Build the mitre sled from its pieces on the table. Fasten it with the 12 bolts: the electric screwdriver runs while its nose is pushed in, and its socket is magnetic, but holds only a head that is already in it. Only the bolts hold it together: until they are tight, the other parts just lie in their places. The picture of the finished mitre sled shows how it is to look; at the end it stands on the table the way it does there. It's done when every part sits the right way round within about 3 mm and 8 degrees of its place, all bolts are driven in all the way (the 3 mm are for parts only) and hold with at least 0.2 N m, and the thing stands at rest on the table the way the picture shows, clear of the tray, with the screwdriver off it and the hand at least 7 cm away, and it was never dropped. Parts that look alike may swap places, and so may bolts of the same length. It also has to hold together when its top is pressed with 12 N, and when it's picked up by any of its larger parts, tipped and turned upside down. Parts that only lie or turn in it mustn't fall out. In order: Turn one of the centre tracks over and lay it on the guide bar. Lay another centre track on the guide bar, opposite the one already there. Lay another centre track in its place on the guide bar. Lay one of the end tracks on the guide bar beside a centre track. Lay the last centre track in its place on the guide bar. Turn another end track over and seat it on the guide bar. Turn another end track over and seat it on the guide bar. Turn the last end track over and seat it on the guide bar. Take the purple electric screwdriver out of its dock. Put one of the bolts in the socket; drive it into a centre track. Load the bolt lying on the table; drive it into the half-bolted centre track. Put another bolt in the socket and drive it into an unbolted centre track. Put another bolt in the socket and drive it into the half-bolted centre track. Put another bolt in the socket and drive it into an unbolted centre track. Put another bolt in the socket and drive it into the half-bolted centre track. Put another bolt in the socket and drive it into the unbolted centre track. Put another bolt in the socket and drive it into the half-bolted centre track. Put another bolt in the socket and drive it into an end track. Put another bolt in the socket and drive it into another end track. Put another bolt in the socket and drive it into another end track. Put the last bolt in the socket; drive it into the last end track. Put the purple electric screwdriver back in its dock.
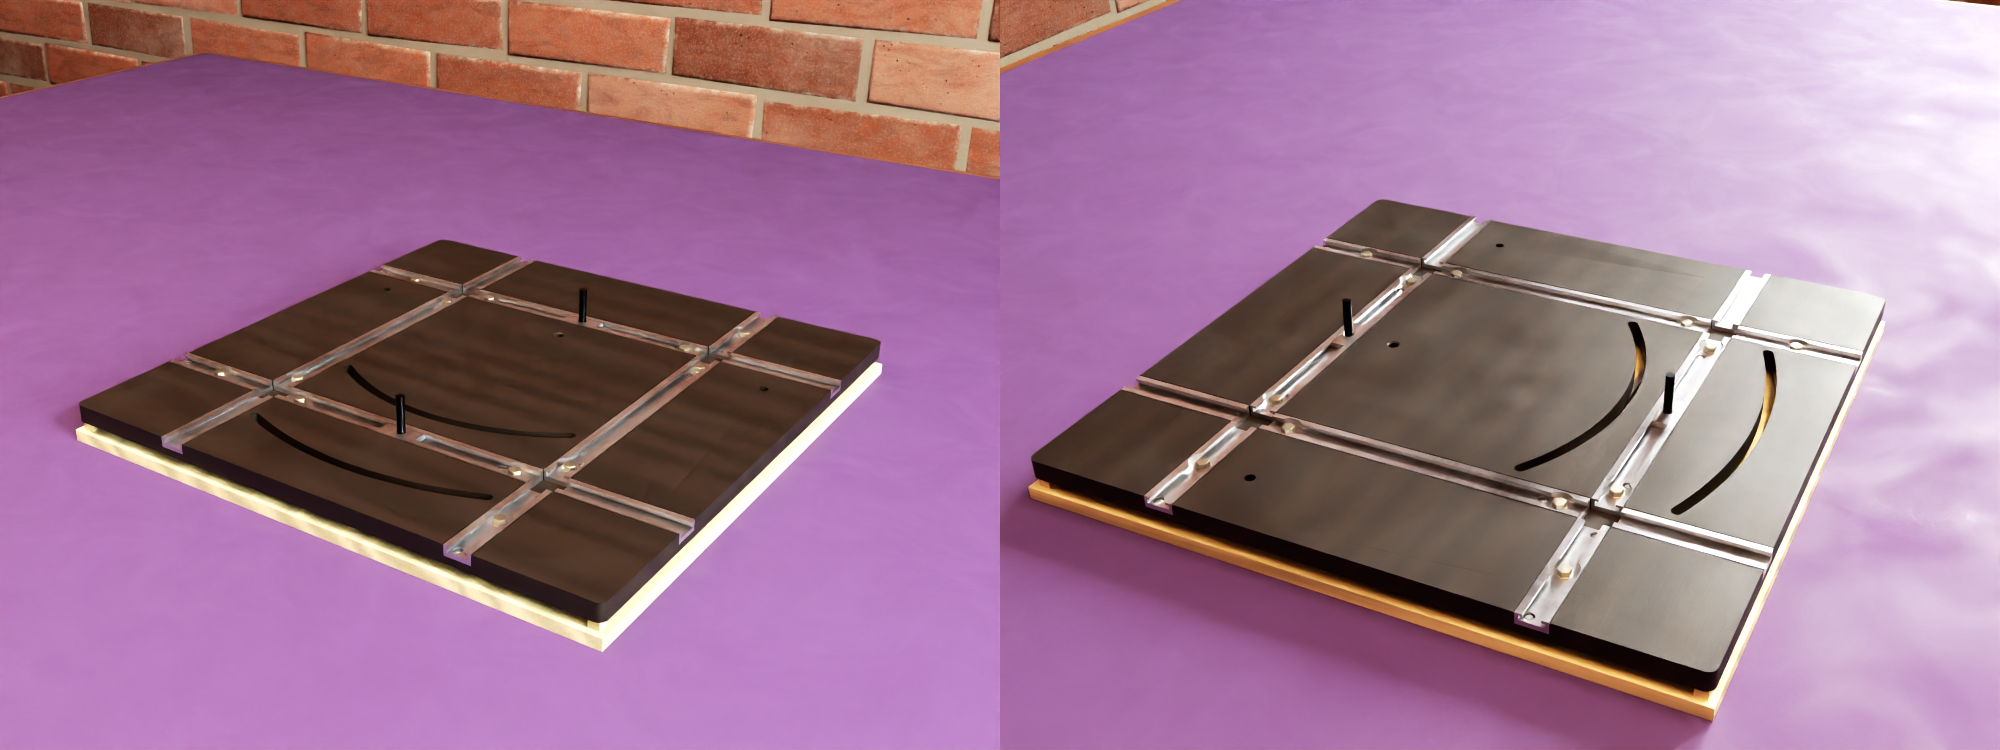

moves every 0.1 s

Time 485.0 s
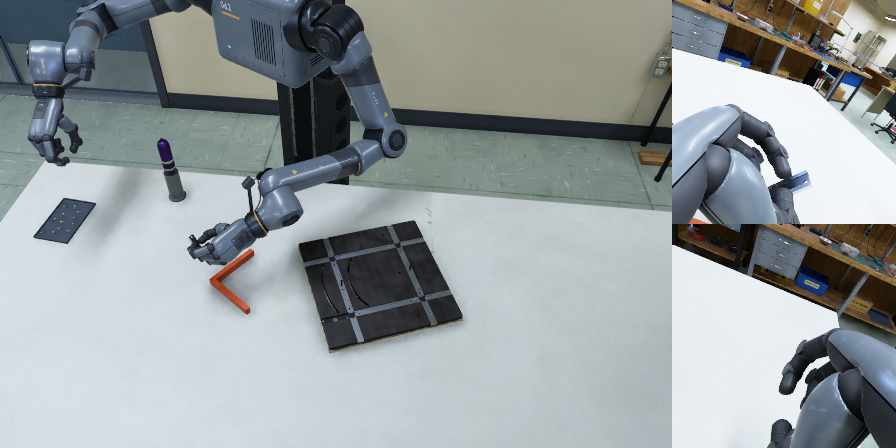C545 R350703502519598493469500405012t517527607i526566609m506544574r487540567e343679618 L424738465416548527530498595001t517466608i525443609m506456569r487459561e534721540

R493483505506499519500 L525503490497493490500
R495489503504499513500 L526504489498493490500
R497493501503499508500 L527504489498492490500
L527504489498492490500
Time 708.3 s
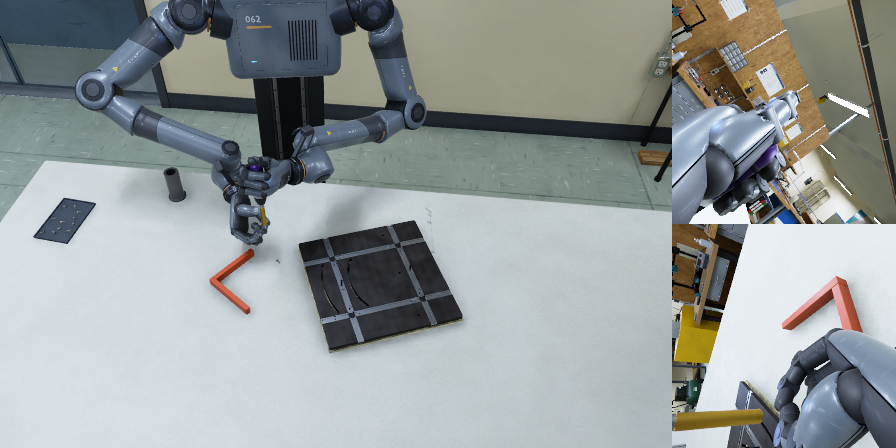C545 R461744481584493446459557429000t516544607i524549608m506544572r487541564e360690546 L446695483403475500495518598000t568406579i525453584m506462574r487461573e550723573

hold
hold
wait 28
R500499500500499500500
R500499500500495500500
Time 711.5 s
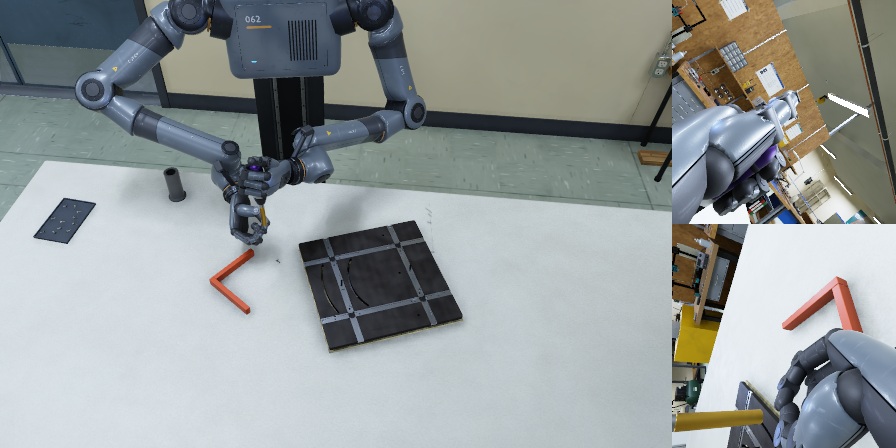C545 R461744480585493447460557428000t516544607i524549608m506544572r487541564e360690546 L446695483403475500495518598000t568406579i525453584m506462574r487461573e550723573

R500499499500491500500
R500499499500488500500
R499500499500485500500
R499500499500484500500
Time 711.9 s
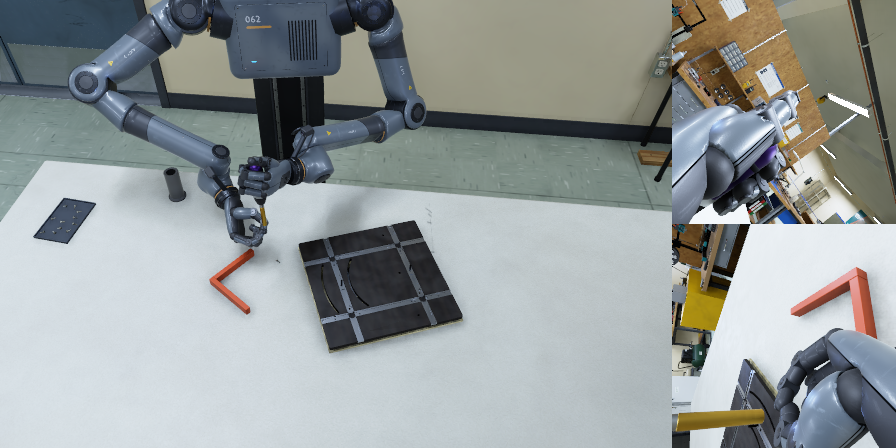C545 R461744481593493465475557422000t516544607i524549608m506544572r487541564e357685546 L446695483403475500495518598000t568406579i525453584m506462574r487461573e550723573

R499499499500484500500
R499499499500483500500
R499500499500484500500
R499500499500487500500
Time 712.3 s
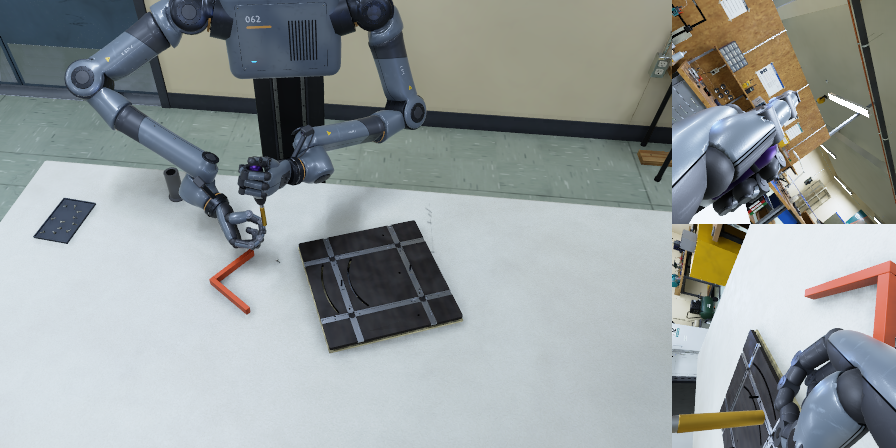C545 R461744481599493488495557418000t516544607i524549608m506544572r487541564e355684549 L446695483403475500495518598000t568406579i525453584m506462574r487461573e550723573

R506499501500489499500e501524521
R505499501500490500500
R498501498500490501500
R493502497500487501500e521546538
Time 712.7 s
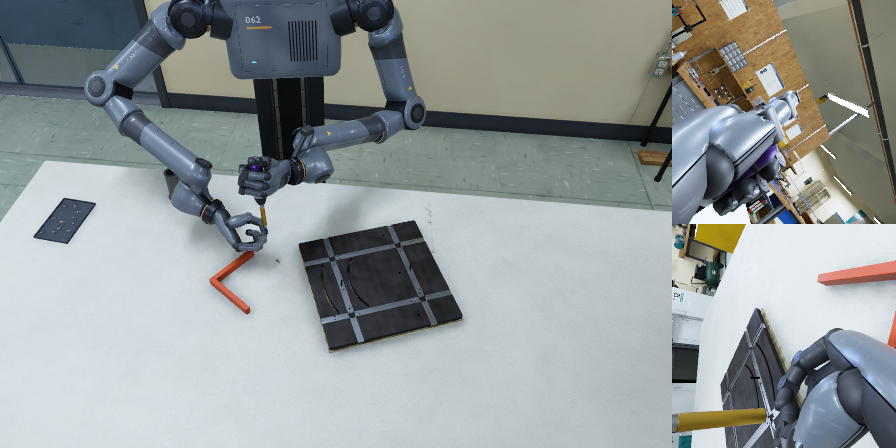C545 R462744481600493505508558419000t516544607i524549608m506544572r487541564e358699563 L446695483403475500495518598000t568406579i525453584m506462574r487461573e550724574

R495500498499485500500
R499499497499484500500
R501499497500483500500
R501499498500483500500
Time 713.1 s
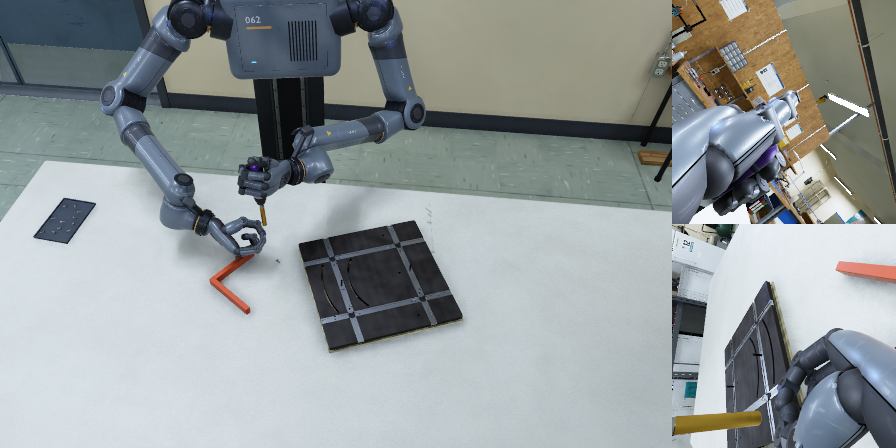C545 R461744481595493529528558423000t516544607i524549608m506544572r487541564e365707563 L446695483403475500495518598000t568406579i525453584m506462574r487461573e550724574

R501499499500483500500
R501499499500483500500
R501499499500484500500
R501499499500485500500
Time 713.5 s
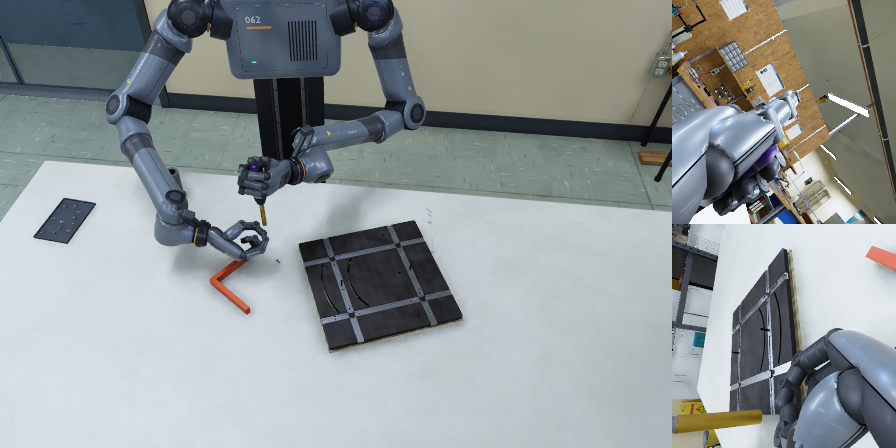C545 R461744482585492552546557432000t516544607i524549608m506544572r487541564e371708553 L446695483403475499495518598000t568406579i525453584m506462574r487461573e549724574

R501500499500487500500
R501500499499489500500
R501499499499493500500
hold
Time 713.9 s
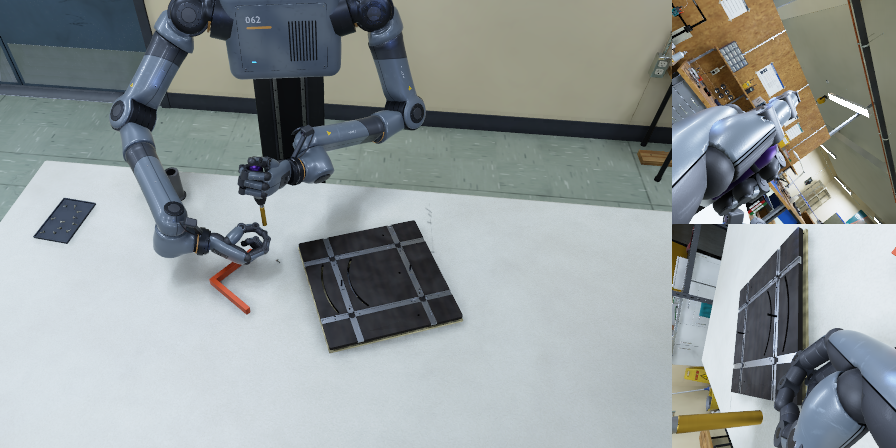C545 R461744481577493563555557439000t516544607i524549608m506544572r487541564e376707546 L446695483403475499495518598000t568406579i525453584m506462574r487461573e550724574

R500500501
hold
hold
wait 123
R498500499
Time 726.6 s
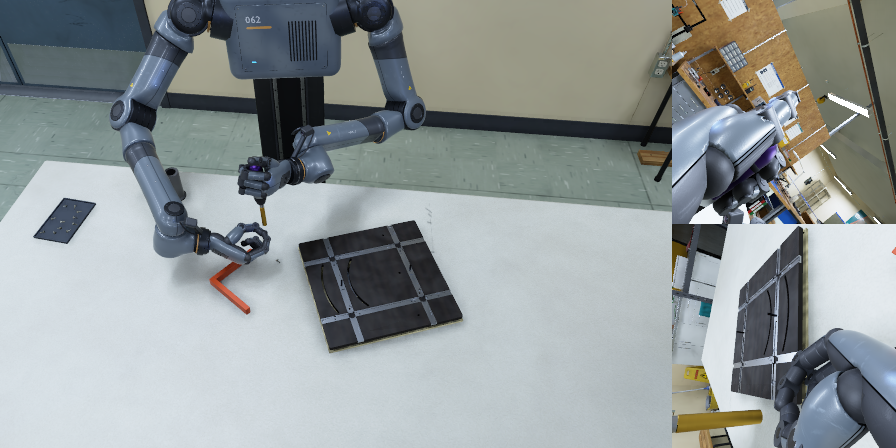C545 R461744482578493563555557439000t516544607i524549608m506544572r487541564e376707546 L446695483403475500495518598000t568406579i525453584m506462574r487461573e550724574

R495501497
R490502496500499501500
R485502496498497502500
R476502498496495504500t501499500i500501500
